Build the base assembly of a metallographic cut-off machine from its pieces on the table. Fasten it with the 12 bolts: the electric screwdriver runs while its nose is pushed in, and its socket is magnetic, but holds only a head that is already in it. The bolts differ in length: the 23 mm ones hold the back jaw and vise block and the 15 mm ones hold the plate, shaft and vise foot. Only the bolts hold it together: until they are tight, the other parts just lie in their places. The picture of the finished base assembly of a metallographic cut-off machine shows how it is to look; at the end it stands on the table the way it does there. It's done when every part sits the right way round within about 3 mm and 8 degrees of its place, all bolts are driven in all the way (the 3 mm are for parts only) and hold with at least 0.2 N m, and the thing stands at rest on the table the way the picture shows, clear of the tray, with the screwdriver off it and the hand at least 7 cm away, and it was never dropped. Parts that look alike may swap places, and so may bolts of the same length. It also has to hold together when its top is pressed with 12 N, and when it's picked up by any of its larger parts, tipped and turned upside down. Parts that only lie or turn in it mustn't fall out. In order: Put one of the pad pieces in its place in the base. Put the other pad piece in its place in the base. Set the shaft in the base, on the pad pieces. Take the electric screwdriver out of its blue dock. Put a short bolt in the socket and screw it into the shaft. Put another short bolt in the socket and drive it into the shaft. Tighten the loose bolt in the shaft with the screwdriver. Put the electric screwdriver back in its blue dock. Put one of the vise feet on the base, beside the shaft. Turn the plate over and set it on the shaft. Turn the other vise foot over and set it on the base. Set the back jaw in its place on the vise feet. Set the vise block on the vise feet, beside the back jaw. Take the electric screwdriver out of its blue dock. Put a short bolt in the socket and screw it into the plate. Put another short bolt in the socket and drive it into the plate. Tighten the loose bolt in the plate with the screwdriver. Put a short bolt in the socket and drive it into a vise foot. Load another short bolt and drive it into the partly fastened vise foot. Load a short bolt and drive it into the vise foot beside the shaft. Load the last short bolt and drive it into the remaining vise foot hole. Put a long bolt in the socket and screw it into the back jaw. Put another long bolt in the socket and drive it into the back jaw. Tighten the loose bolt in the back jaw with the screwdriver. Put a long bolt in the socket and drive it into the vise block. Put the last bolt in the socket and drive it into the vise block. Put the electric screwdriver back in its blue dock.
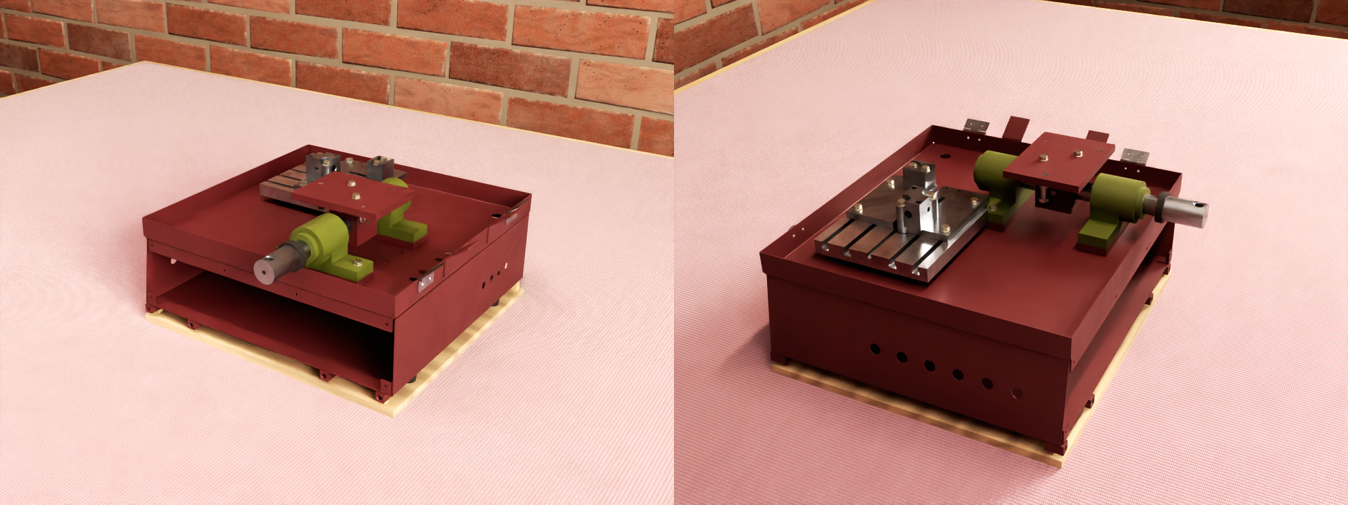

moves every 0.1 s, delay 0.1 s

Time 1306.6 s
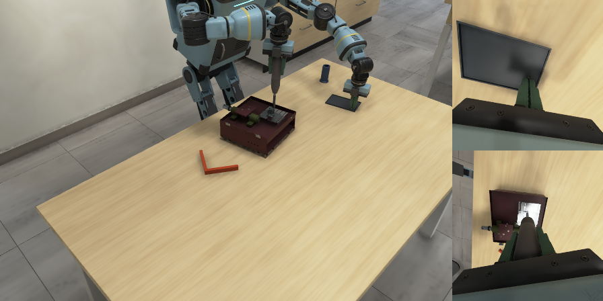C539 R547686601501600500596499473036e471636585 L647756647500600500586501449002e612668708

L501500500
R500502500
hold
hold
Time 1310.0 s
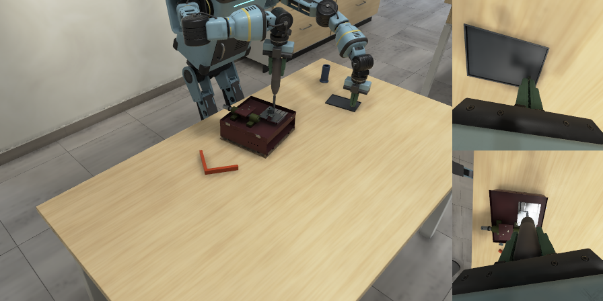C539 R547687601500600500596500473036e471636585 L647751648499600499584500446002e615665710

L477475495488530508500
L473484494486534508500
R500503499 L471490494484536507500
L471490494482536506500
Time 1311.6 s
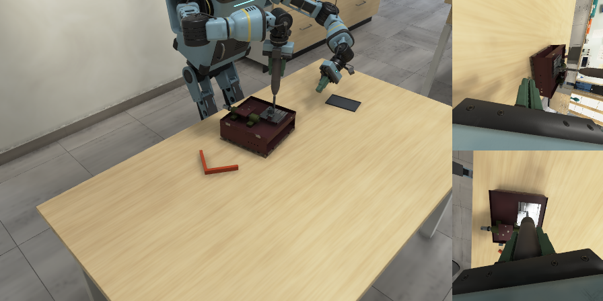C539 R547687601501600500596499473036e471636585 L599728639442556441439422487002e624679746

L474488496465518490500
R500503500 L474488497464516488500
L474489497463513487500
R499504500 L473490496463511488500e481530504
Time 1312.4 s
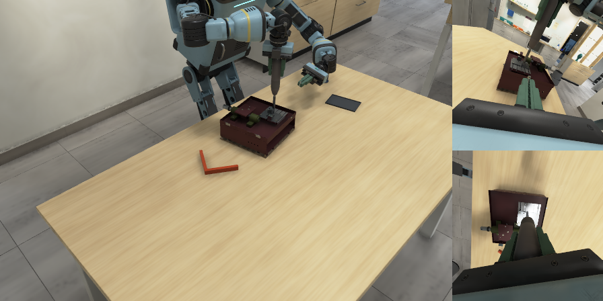C539 R546688601501600500596499473036e471637585 L577718636429509430430485570002e610704751

L493496500488501496500
L497499500496500499500
hold
hold
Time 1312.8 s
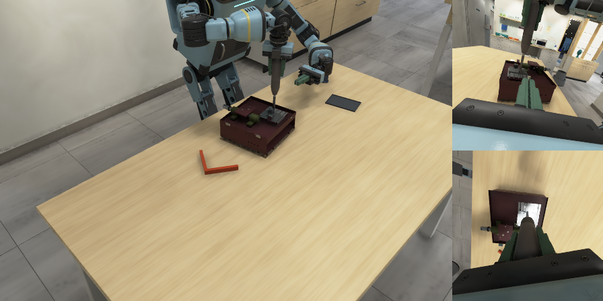C539 R547688601501600500596499473036e471637585 L574716636428503430430500572002e605709751

hold
hold
R500503500
hold
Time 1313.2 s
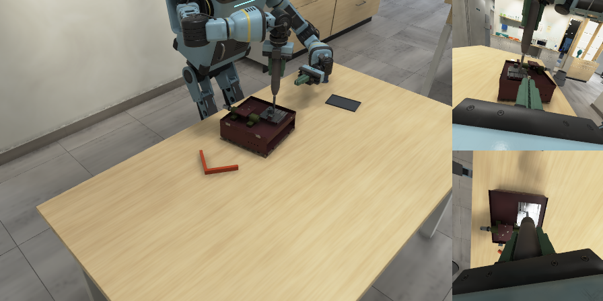C539 R547688601501600500596499473036e471637585 L574716636428503430430499572002e605709751

hold
R499503499
hold
R500504499
hold
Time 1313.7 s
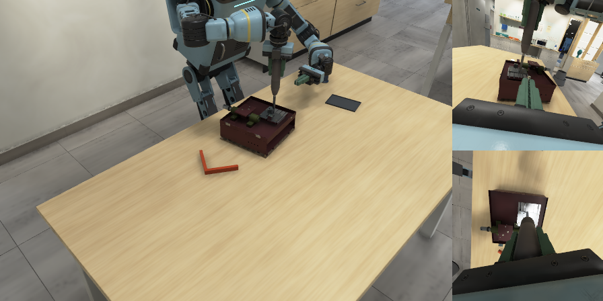C539 R547688601501600500596499473036e471637585 L574716636428503430430499572002e605708751

hold
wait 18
R500502499
R500495500
R502485503
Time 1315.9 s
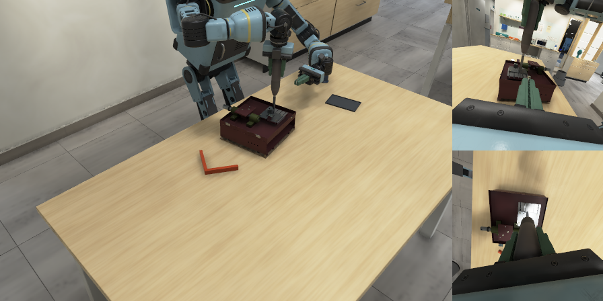C539 R547688601501600500596499473036e471637585 L574716636428503430430499572002e605708751

R510480515
R520477529e526484508
R527479538
R529479541
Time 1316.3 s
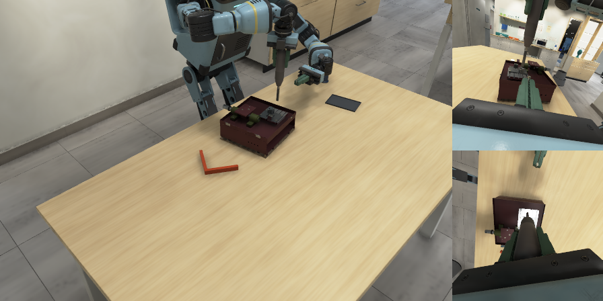C539 R552680609500600500596500473036e477633587 L574716636428503430430499572002e605708751

R529480540
R528481538e536485519
R528483534
R526484529
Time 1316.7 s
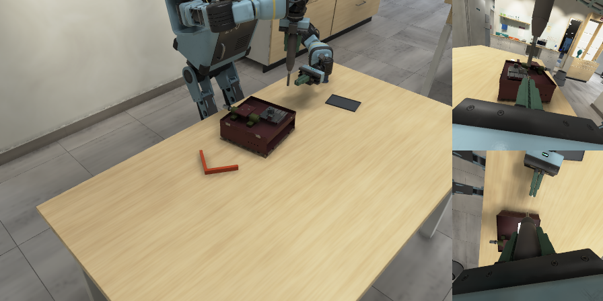C539 R565672626500600500596500473036e493627594 L575716636428503430430499572002e605708751

R520489522
R514491516
R508494510
R505496506
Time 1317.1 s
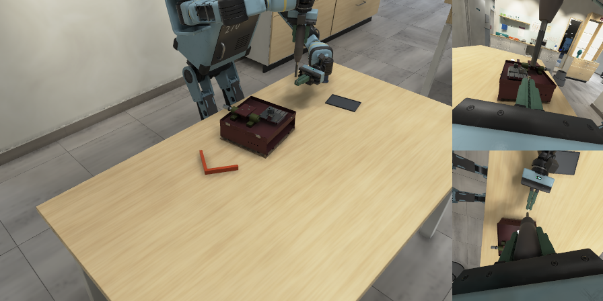C539 R573668635500600500596500473036e504624601 L575716636428503430430499572002e605708751

R503497503
R503497502
hold
hold
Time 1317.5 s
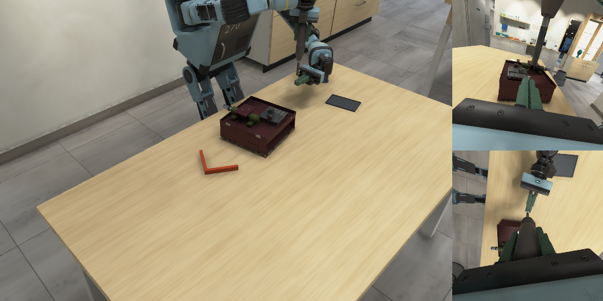C539 R574667636500600500596500473036e506623603 L575716636428503430430499572002e605708751

hold
hold
R500499501
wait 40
R500501500
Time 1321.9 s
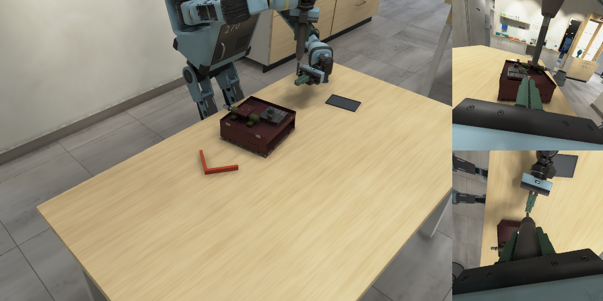C539 R574667637500600500596500473036e506623603 L575716636428503430430499572002e605708751

R500504499
R500506499
R501507499
R501506500
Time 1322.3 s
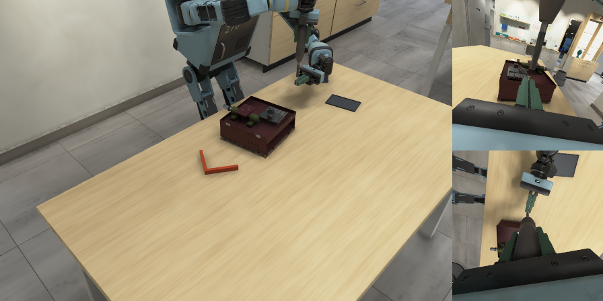C539 R575669636500600500596500473036e506624602 L575716636428503430430499572002e605708751

R500505500
R500504500 L500499500
R500503500
R500503500
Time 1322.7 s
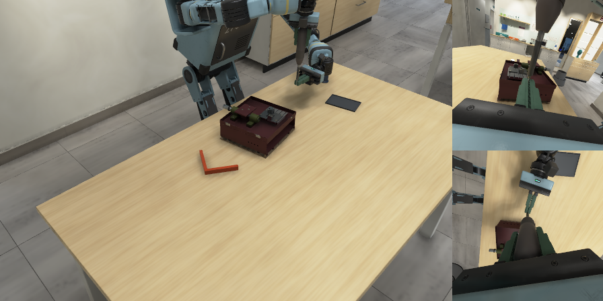C539 R575672636500600500596500473036e506626602 L575716636428503430430499572002e605708751

R500504500e500499500
R500506500
R500507500
R500505500
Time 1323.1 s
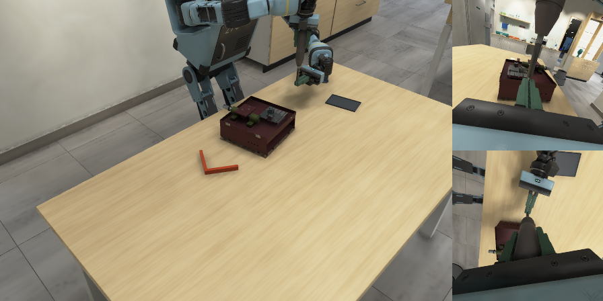C539 R575674636500600500596500473036e506626602 L575717636429504430430499571002e605708751

R500504500
hold
hold
R500500500
